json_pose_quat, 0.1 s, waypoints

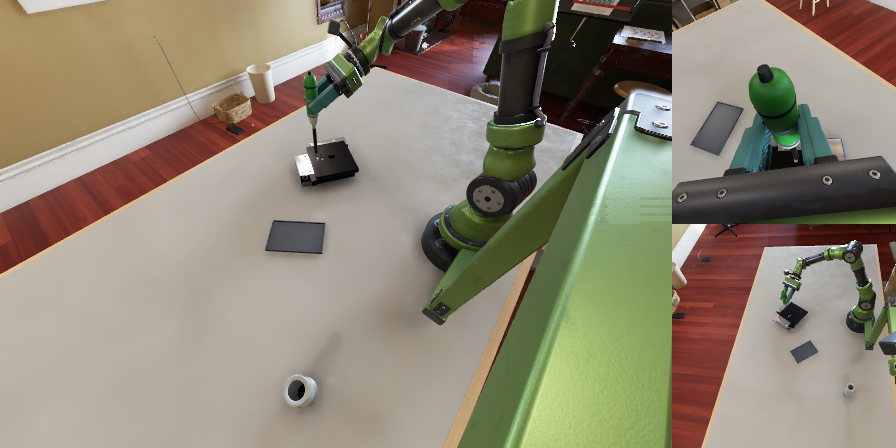R 460 26 233, 40 74 -54, 88 -47 1, 31. Camera 28 444 537, 38 -45 -81, -76 -65 0
{"arm": {"position": [0.460, 0.026, 0.233], "rotation": [0.240, -0.752, -0.455, -0.412], "gripper": 0.031}}

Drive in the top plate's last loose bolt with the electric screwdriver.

{"arm": {"position": [0.462, 0.028, 0.236], "rotation": [0.245, -0.754, -0.452, -0.409], "gripper": 0.000}}
